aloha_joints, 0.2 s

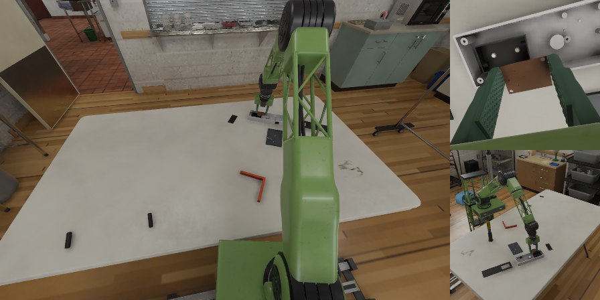R joints 1 49 91 -4 30 15, 988 -18 62, 18 -3 -98, -22 -98 -1, 52. Torso joints 587. Base. Head 2 48. Camera 19 197 747, 67 2 -74, 3 -100 0
[0.010, 0.859, 1.584, -0.064, 0.525, 0.257, 0.50, 0.587, 0.000, 0.000, 0.000, 0.034, 0.836]

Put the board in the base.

[0.009, 0.859, 1.584, -0.067, 0.525, 0.260, 0.45, 0.587, 0.009, -0.043, 0.000, 0.034, 0.836]
